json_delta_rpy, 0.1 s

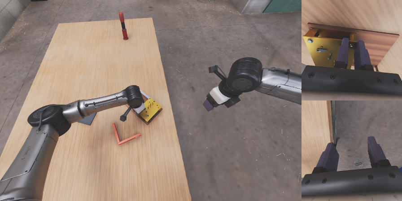R 451 -251 271, 0 0 -100, 46 -89 0, 60. L 497 91 59, 0 1 -100, 68 73 1, 15. Base. Head 2 62. Camera 224 2 703, 47 2 -88, 3 -100 0

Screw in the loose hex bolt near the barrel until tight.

{"left": {"position": {"x": 0.3, "y": -0.3, "z": 0.0}, "rotation": {"roll": 0.0, "pitch": 0.0, "yaw": 1.1}, "grip": 0.12}}
